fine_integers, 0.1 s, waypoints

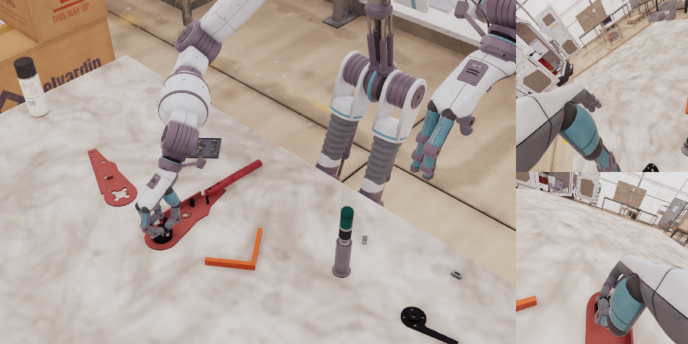R 758 -70 798, 6 25 -97, 99 -16 2, 0, tips 24 43 133, 27 70 136, 9 56 79. L 556 551 1314, 0 0 -100, -100 0 0, 119, tips 21 14 152, 30 -130 154, 6 -130 154. Base. Camera 1337 900 1970, -52 -54 -66, -70 71 -3
75846,-7024,79817,-22583,-19337,-3211,0,2393,4326,13348,2714,6957,13577,882,5576,7861,55572,55096,131382,-22175,22228,11,11900,2138,1350,15194,2989,-12957,15360,575,-13009,15449,0,0,0

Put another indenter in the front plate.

76012,-7111,79430,-22353,-18662,-3429,14,2520,4865,13098,2813,6436,13307,883,5600,7874,55560,55121,131376,-22209,22211,-27,11900,2138,1349,15195,2988,-12957,15361,575,-13008,15449,-1,35,-1
